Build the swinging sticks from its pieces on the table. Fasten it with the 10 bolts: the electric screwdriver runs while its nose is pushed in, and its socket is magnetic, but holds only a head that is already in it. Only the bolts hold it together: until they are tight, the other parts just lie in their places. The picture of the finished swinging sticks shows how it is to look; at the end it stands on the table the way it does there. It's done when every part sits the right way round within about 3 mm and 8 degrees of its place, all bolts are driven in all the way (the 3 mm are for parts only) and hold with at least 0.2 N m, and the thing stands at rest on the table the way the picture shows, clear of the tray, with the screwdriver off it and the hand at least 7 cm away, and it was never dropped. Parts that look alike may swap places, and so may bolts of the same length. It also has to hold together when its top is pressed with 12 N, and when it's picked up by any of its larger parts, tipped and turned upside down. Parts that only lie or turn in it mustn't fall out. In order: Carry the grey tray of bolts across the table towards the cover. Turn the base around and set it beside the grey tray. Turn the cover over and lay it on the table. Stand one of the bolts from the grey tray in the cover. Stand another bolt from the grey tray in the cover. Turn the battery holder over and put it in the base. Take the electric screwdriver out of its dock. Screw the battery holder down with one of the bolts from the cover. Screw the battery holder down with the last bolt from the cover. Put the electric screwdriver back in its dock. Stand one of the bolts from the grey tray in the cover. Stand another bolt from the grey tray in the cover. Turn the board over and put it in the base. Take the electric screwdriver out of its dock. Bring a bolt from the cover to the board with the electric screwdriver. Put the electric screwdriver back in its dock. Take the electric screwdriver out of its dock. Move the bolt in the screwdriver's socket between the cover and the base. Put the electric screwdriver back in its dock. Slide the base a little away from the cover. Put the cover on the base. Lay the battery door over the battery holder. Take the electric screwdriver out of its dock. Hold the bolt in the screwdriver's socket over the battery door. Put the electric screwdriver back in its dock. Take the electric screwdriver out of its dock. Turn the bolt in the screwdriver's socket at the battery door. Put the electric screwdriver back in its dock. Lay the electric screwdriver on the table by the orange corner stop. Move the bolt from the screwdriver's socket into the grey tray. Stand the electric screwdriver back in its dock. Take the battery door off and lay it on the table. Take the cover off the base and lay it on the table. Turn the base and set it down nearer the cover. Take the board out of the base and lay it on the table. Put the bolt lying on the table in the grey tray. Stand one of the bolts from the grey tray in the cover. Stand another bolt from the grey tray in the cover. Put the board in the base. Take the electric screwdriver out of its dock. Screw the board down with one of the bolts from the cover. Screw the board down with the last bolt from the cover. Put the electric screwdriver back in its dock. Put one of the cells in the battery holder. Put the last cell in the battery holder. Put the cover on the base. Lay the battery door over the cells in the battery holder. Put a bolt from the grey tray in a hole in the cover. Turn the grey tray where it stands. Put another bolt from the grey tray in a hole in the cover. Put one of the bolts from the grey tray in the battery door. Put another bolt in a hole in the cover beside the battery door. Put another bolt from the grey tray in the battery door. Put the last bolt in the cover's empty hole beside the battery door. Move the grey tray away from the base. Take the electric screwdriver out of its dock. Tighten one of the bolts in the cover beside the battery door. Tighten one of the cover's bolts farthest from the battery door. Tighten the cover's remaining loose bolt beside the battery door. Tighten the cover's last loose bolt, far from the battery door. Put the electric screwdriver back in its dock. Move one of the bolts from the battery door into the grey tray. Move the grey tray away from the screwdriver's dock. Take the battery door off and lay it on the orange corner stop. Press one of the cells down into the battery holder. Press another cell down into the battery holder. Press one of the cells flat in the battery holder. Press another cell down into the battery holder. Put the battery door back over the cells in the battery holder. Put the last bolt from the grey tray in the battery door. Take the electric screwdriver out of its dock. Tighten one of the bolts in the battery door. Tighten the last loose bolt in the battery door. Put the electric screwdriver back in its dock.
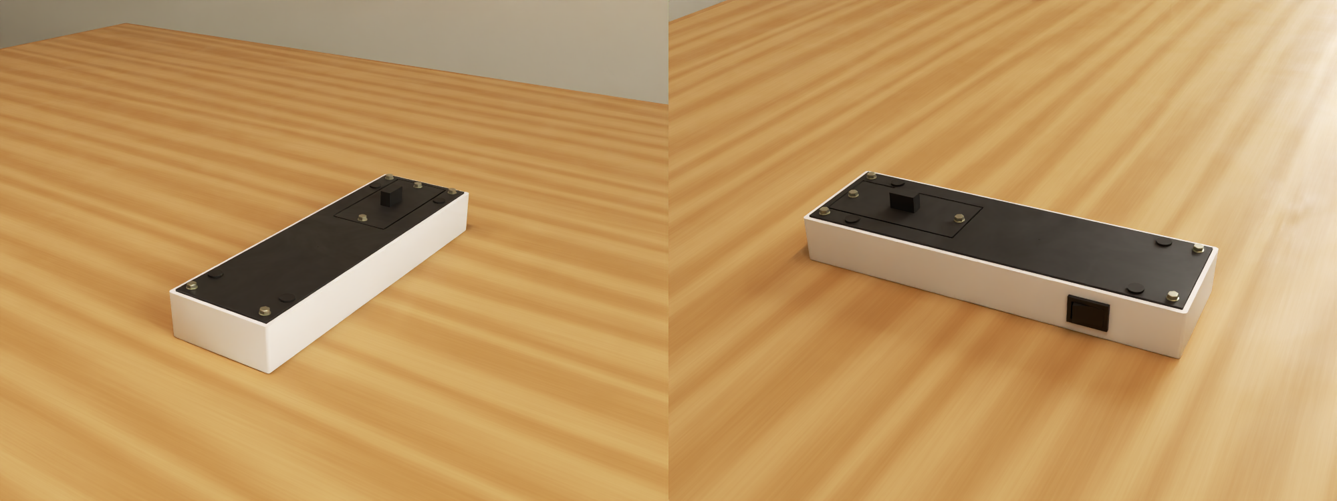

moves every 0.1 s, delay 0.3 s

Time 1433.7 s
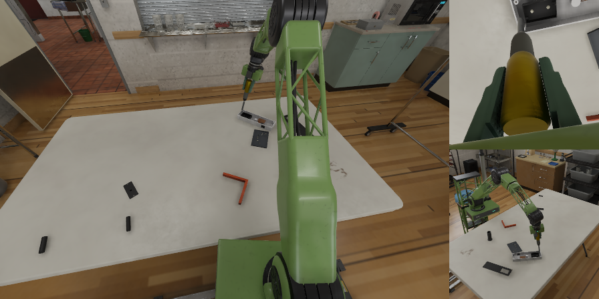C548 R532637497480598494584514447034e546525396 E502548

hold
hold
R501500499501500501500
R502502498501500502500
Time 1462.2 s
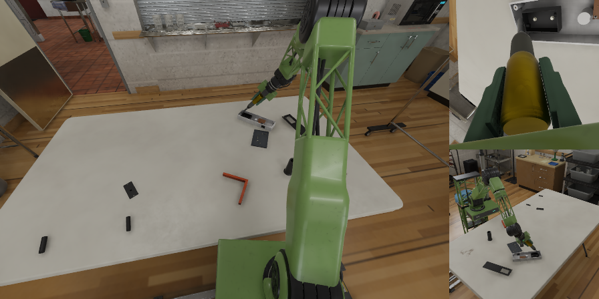C548 R544651490444581517570557456034e567523393 E502548

hold
hold
hold
hold
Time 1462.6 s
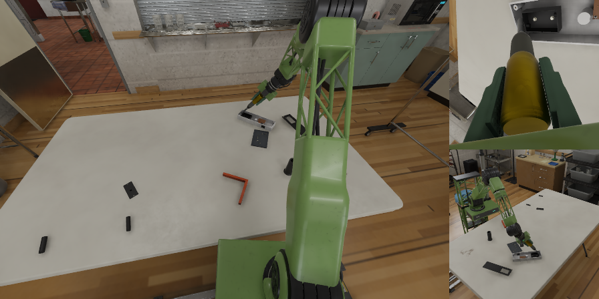C548 R544651490444581517570557456034e567523393 E502548

hold
hold
hold
hold
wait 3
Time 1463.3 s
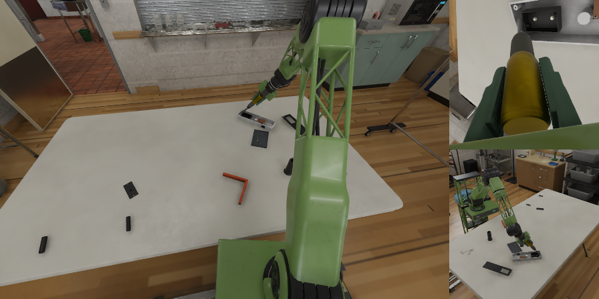C548 R544651490444581517570557456034e567523393 E502548

hold
hold
hold
hold
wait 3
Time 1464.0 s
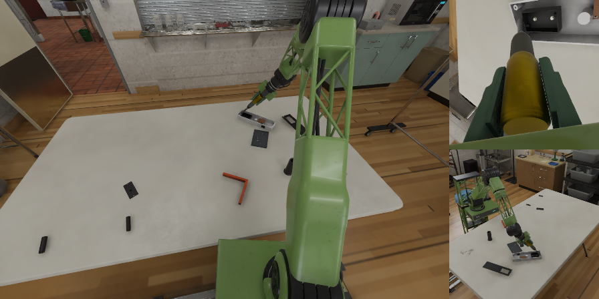C548 R544651490444581517570557456034e567523393 E502548

hold
R499499500498500497500
R496496501497500495500
R493495503496500493500
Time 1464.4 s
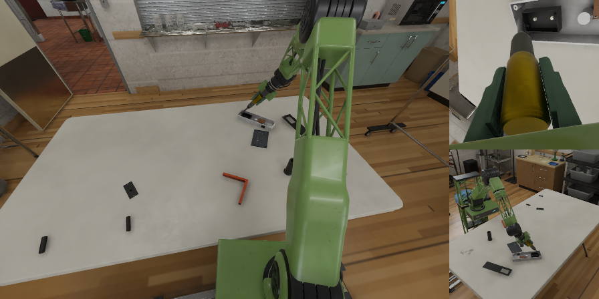C548 R544651490444581517570557456034e567523393 E502548

R492495505496500493500
R491496506495500493500
R490496505495500493500
R491497505496500493500
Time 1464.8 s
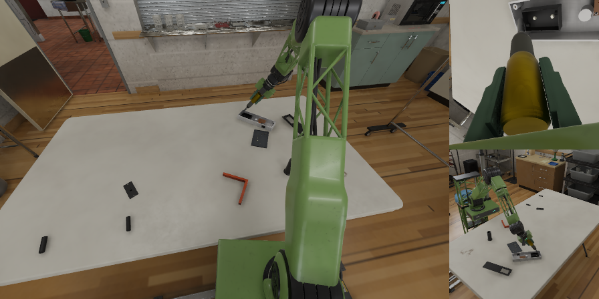C548 R542650491451586513574549454034e564522392 E502548

R493497505497500494500
R495499504498500496500
R498500502499500498500
R500499501
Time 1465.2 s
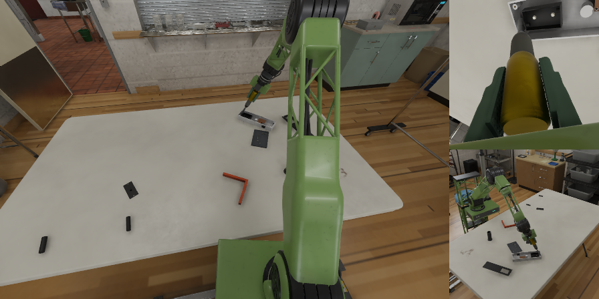C548 R538649493461592506579537451034e558523394 E502548

hold
hold
hold
hold
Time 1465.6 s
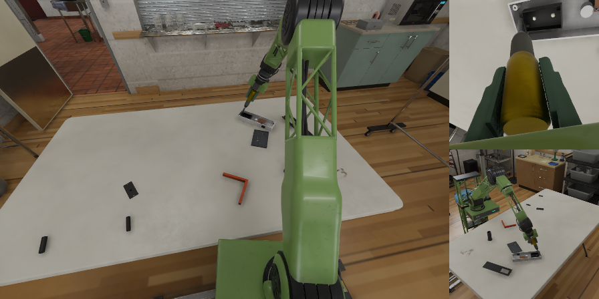C548 R537649494463593505580534450034e555524395 E502548

hold
hold
hold
hold
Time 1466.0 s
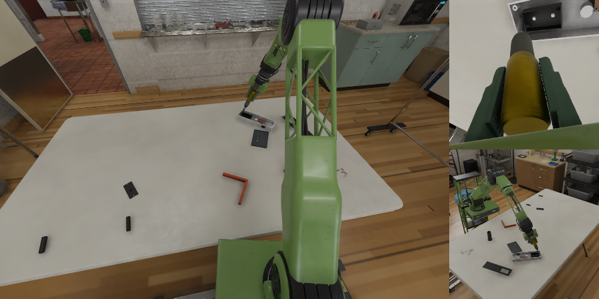C548 R537649494463593505580534450034e555524395 E502548

hold
hold
hold
hold
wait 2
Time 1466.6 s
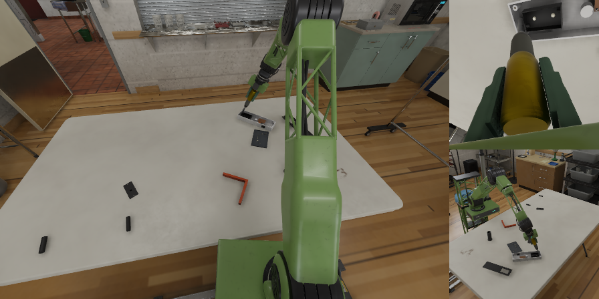C548 R537649494463593505580534450034e555524395 E502548

hold
hold
hold
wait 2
R500500500
